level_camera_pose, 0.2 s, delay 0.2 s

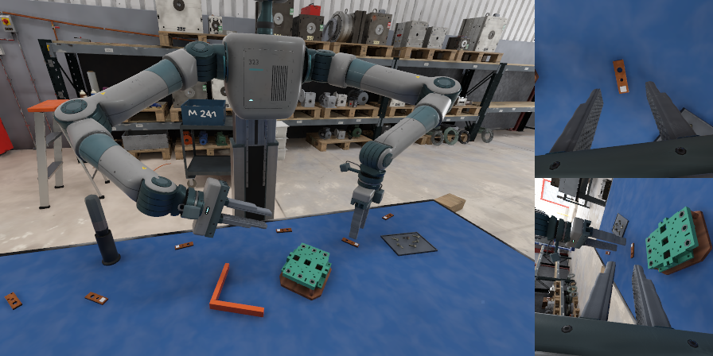R 5 367 513, 89 37 25, -30 91 -27, 24. L 313 488 639, 0 100 0, 61 0 79, 60. Base. Camera 551, 2 44 90, 100 -4 0
R501592378589537525470591473024 L578622410500600500561500579060 B500500500

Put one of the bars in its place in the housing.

R500607386596514525478591534024 L578629410500600500559500581060
